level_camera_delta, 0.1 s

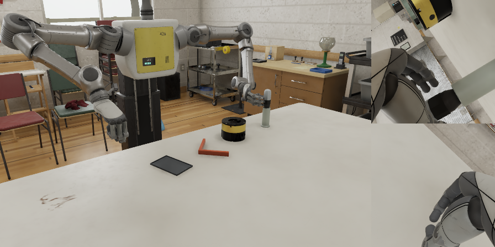R -237 411 948, 0 100 0, 70 0 -72, 0, tips 18 39 122, 19 62 124, 7 47 80, -11 43 72. L 404 444 1525, 81 14 -57, 58 -5 81, 57, tips 13 -14 134, 25 -87 135, 6 -87 135, -12 -88 131. Base. Camera 583, -1 35 94, 100 2 0

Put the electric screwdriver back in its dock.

R500500500t500500500i500500500m500500499r500500499 L484499511500500500504t500502500i500499500m500499500r500498500 B500500500
